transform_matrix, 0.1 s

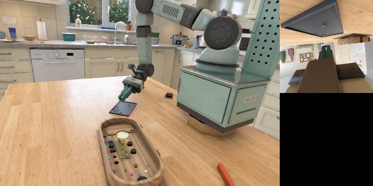R 299 -275 63, 78 40 -48, -48 87 -6, 5. Camera 606 414 370, -47 -81 -35, -87 48 7
matrix: -0.399 -0.481 0.781 0.299 -0.277 0.875 0.397 -0.275 -0.874 -0.058 -0.483 0.063; gripper: 0.005

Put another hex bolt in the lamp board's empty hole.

matrix: -0.484 -0.535 0.692 0.333 -0.444 0.832 0.333 -0.252 -0.754 -0.146 -0.640 0.081
